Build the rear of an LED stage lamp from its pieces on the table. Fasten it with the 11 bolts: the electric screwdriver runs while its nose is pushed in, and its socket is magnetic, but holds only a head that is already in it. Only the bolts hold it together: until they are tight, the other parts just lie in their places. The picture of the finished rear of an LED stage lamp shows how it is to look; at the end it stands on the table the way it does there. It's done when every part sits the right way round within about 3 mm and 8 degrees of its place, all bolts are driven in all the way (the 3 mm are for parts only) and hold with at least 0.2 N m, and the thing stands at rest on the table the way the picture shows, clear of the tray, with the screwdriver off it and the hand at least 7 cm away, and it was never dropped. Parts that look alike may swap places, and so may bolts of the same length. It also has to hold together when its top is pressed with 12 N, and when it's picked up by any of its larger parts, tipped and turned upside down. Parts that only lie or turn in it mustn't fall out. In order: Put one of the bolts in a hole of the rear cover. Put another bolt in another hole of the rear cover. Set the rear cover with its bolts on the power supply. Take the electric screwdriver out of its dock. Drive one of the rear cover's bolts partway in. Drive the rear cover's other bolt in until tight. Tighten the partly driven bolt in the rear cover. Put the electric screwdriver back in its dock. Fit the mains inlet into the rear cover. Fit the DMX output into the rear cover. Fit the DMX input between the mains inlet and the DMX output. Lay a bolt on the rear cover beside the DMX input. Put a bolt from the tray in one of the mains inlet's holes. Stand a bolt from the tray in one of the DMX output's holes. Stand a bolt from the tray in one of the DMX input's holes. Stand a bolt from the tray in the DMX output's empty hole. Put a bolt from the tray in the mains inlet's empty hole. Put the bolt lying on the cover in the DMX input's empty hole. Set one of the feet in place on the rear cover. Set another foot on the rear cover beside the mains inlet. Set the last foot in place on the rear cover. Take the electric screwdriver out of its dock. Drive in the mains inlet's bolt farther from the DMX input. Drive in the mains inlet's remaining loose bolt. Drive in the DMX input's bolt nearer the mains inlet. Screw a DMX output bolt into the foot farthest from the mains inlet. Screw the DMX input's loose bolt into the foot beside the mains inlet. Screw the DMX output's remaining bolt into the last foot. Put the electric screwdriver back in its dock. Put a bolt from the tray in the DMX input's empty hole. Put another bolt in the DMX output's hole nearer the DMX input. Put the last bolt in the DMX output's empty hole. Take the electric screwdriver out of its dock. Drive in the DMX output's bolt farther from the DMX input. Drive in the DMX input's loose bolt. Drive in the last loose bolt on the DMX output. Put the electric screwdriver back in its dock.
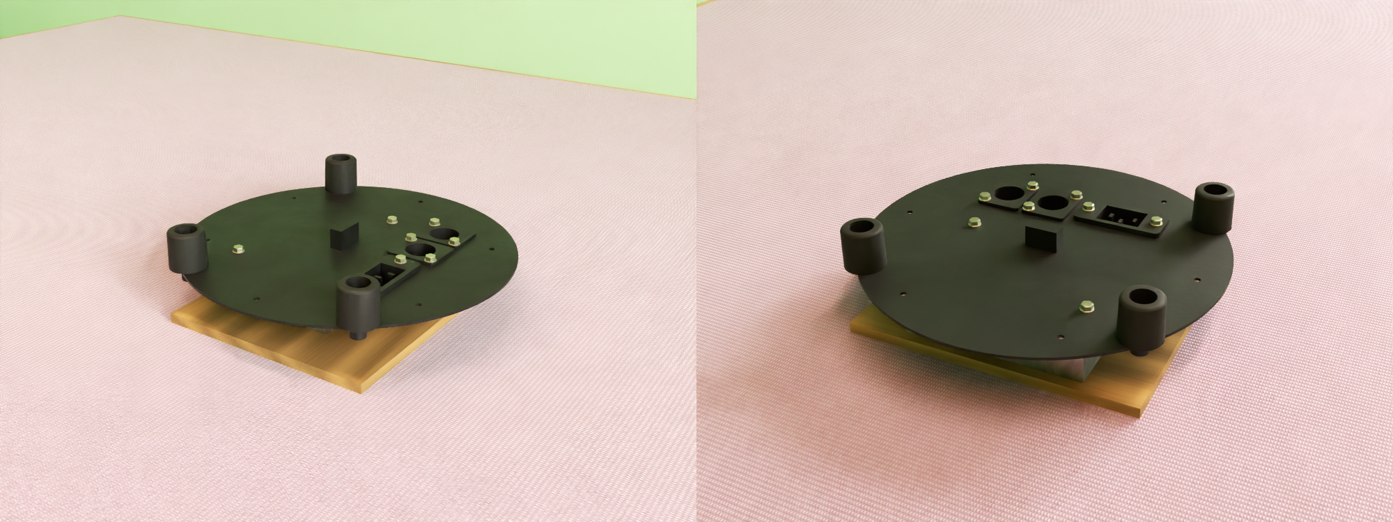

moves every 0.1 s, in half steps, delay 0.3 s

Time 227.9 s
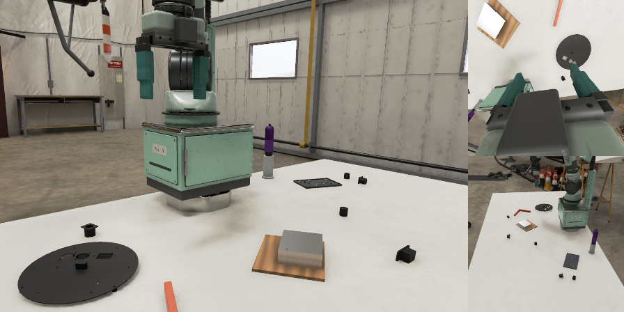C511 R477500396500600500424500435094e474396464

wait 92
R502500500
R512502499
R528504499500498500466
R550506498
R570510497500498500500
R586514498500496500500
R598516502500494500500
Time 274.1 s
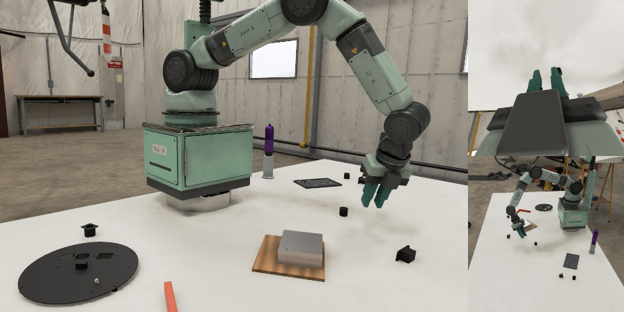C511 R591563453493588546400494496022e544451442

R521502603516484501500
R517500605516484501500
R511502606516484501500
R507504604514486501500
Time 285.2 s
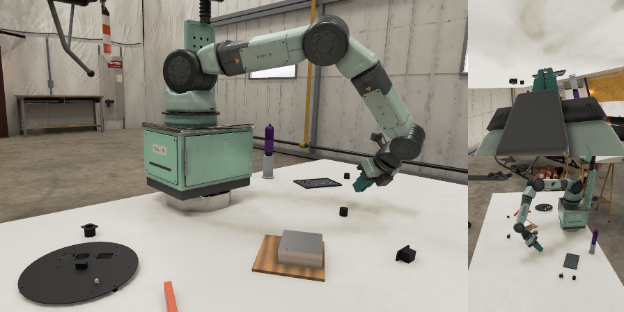C511 R598567492479573565405500470006e554464450

R477496397488516499500
R472498401488516499500
R468496399488516499500
R462498402488516499500
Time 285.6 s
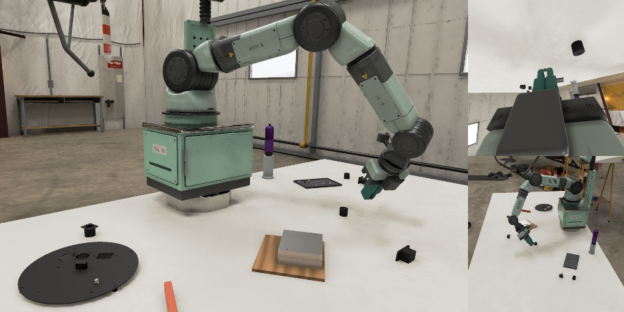C511 R594566466490580560401500484006e547458441

R458496406488516499500
R454498406486518501500
R450498406486518501500
R446498410488516501500
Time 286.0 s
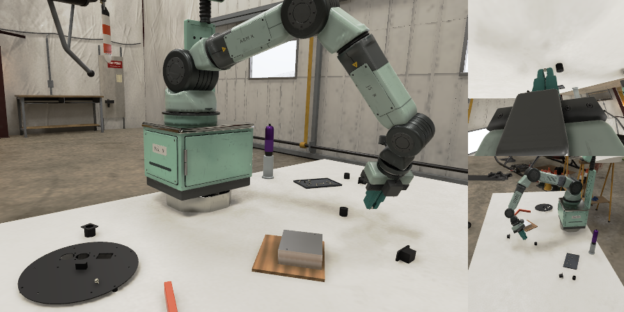C511 R588565448497584554400500494006e539453433

R442498414488516501500
R434498415486516503500
R432498417486516503500
R429498425488516503500
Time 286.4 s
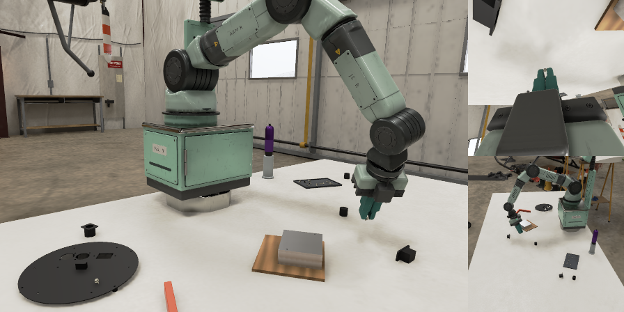C511 R577565428503589546400500507006e530448427

R425500427488516503500
R421500427488516503500e451482476
R417500434488516505500
R413498438488516505500
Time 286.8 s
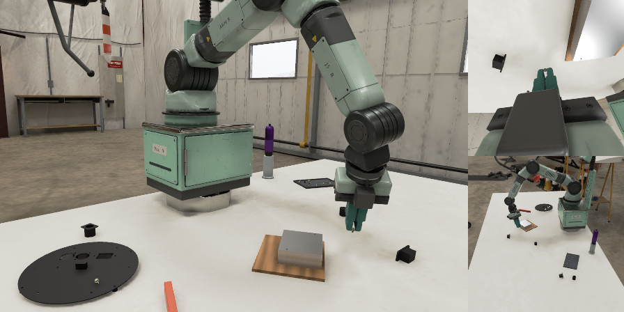C511 R561564411507593537402500520006e521444422

R413498442488516505500
R410498446488516505500
R408498450488516505500
R404500456488518505500
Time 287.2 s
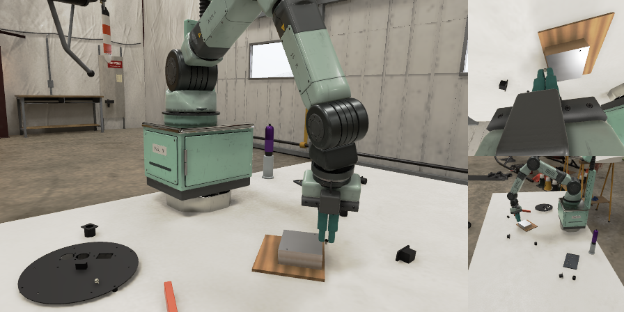C511 R543564396508596527405499531006e511440418

R402502462488518507500
R402502466488516507500
R399502470488516507500
R399502476488516507500
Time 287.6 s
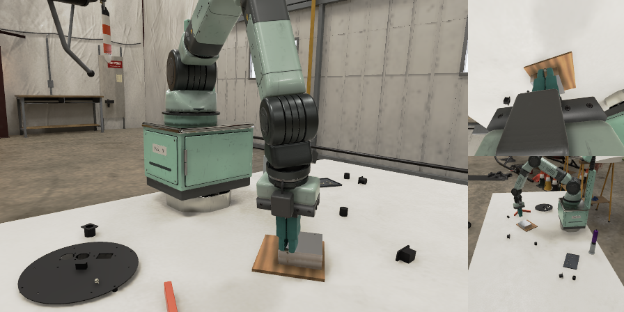C511 R523564386508598518410500543006e501437416

R397502480490518506500
R395504487490518508500
R393504491490516508500
R394504497488516509500
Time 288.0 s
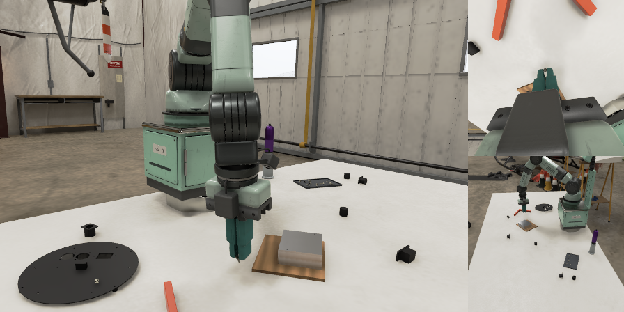C511 R501565380505600508416500554006e492435414

R394504501490516508500
R394504507490516508500
R394504511490516508500
R393504519490518510500
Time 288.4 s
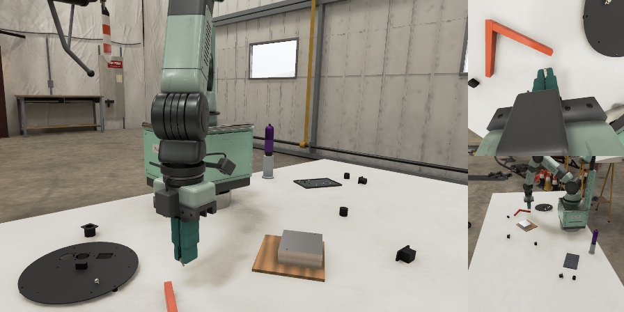C511 R475566379499600500424500566006e481433413

R399506522492518510500
R399508526492518510500
R397510533492516510500
R405510534492516510500
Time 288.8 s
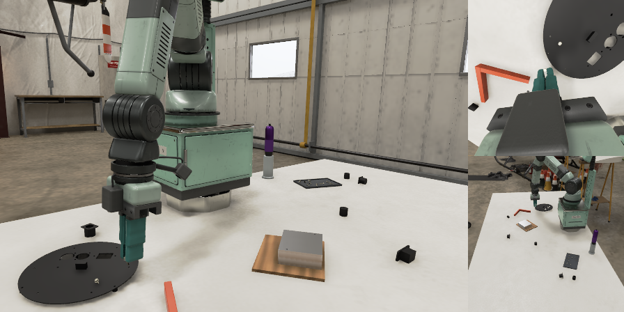C511 R455566381493600494432500573006e470432414

R413512534492514510500
R431514529494512508500
R453516520496508504500
R474514511498504502500
